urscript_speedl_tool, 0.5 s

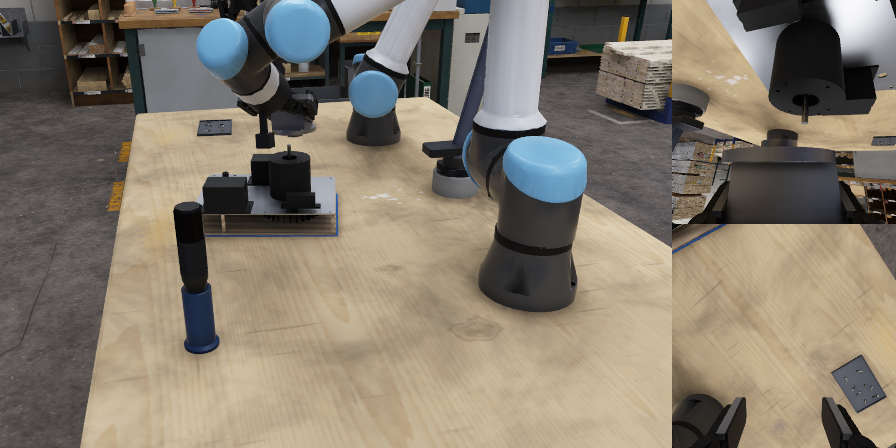R -219 207 1583, 1 100 1, -90 0 43, 60. L -84 296 1135, 28 55 79, -96 9 28, 63. Camera 510, 0 41 91, 100 0 0

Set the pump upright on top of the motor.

speedl(in_tool([0.000, 0.000, 0.000, 0.00, 0.00, 0.00]), a=5) # right
rq_move(76) # right
speedl(in_tool([0.001, 0.031, 0.055, -0.01, -0.08, 0.17]), a=5) # left
rq_move(97) # left
